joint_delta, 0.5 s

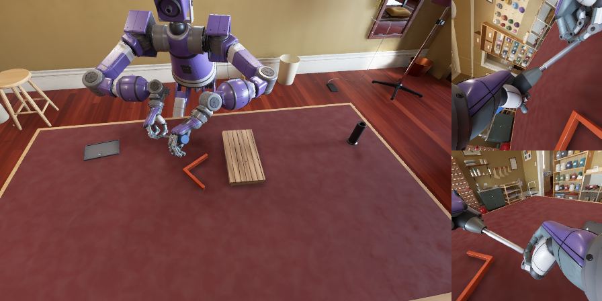R joints 97 34 -87 127 12 -90 143, 520 -4 90, 41 54 -73, 79 -61 0, 0, tips 18 41 106, 19 54 107, 6 45 63, -10 43 56. L joints 103 50 -73 103 56 -38 -8, 641 116 143, 55 3 -83, -44 86 -26, 0, tips 18 -68 114, 21 -74 125, 5 -42 121, -13 -61 121. Torso joints 334. Base. Camera 1212 335 789, -68 -6 -73, -11 99 2

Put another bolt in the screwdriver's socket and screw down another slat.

R506578552475676703433501t500504499i501495496m500500500r500500500 L499500500501499500502500t503480485i500510498m500506497 T501 B500500500
